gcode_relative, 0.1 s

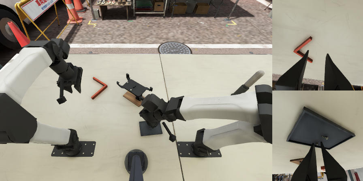R 184 -72 17, 31 39 -87, -78 62 0, 15. L 288 304 159, 25 -1 -97, 0 100 -1, 40. Camera -85 0 639, 62 0 -78, 0 -100 0

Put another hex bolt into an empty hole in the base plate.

T1 G91 G1 X0.2 Y0.5 Z0.0
